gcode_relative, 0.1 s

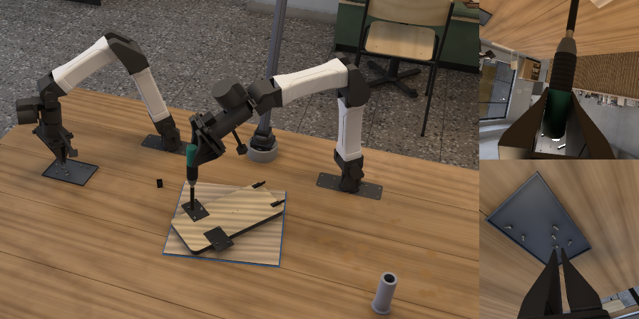R 301 -554 54, -3 -19 -98, 91 -40 5, 7. L 362 -84 235, 55 -66 -50, 77 64 0, 30. Camera 1355 363 1150, -73 -24 -64, -32 95 1

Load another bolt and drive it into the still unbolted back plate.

T1 G91 G1 X1.5 Y-9.7 Z-8.2 A0.8 B0.7 C-5.9 S7.4
T2 G91 G1 X-14.6 Y-2.1 Z12.9 A-2.8 B-2.1 C0.7 S19.9
